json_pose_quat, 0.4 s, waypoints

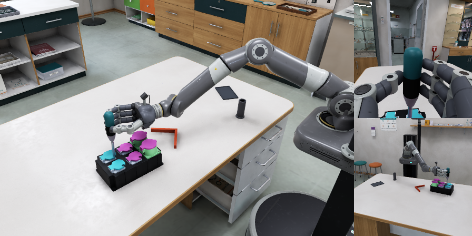R 670 673 238, 30 95 0, 95 -30 0, 29, tips 0 -29 176, 30 24 178, 0 24 178, -30 24 178. Base. Camera -129 1197 915, 55 -61 -57, -74 -67 1
{"arm": {"position": [0.670, 0.673, 0.238], "rotation": [0.419, -0.571, -0.416, -0.571], "gripper": 0.029, "thumb": [0.000, -0.029, 0.176], "index": [0.030, 0.024, 0.178], "middle": [0.000, 0.024, 0.178], "ring": [-0.030, 0.024, 0.178]}, "base": [0.000, 0.000, 0.000]}

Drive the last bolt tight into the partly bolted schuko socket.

{"arm": {"position": [0.670, 0.670, 0.235], "rotation": [0.419, -0.570, -0.416, -0.571], "gripper": 0.015, "thumb": [0.000, -0.004, 0.167], "index": [0.030, 0.010, 0.173], "middle": [0.000, 0.010, 0.173], "ring": [-0.030, 0.010, 0.173]}}
